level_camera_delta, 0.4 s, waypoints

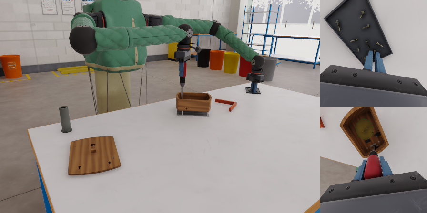R 123 261 1238, 0 100 0, -39 0 -92, 35. L 673 462 1607, 0 100 0, 52 0 -85, 8. Camera 477, 0 34 94, 100 -1 0

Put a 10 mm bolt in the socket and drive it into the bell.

R500500500500500500465 L500501500500500499492
